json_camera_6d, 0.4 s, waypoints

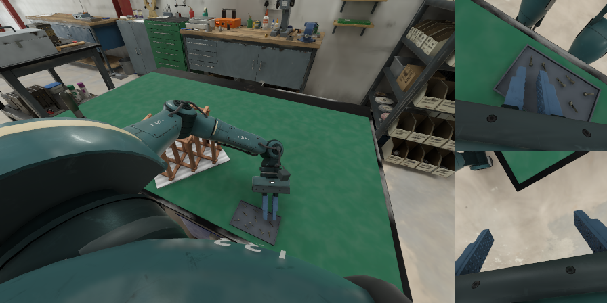R 460 196 206, 0 71 70, 65 -53 54, 110. L 131 202 527, -5 100 -8, -100 -4 4, 16. Base. Head 41 45. Camera 555, 0 -71 -71
{"right": {"position": [0.460, 0.196, 0.206], "rotation": [-0.757, -0.461, 0.463, 0.654, -0.533, 0.537], "gripper": 0.110}, "left": {"position": [0.131, 0.202, 0.527], "rotation": [-0.040, -0.086, -0.996, -0.998, -0.043, 0.043], "gripper": 0.016}, "base": [0.000, 0.000, 0.000], "head": [0.713, 0.784]}

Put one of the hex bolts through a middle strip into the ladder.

{"right": {"position": [0.460, 0.196, 0.206], "rotation": [-0.755, -0.459, 0.468, 0.655, -0.531, 0.537], "gripper": 0.110}, "left": {"position": [0.129, 0.236, 0.514], "rotation": [-0.013, -0.085, -0.996, -1.000, -0.012, 0.014], "gripper": 0.010}, "base": [0.000, 0.000, 0.000], "head": [0.711, 0.784]}
